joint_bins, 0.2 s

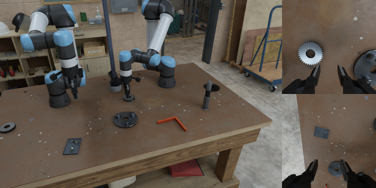R joints 1 -9 105 96 90 91, 483 -279 300, 0 1 -100, -100 1 0, 56. L joints 46 1 131 132 90 -48, 241 38 87, 1 -1 -100, 100 -8 1, 44. Camera 1419 -227 825, -81 25 -52, 30 95 -1

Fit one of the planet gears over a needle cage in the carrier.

128 128 128 128 128 128 168 131 122 141 135 128 124 132
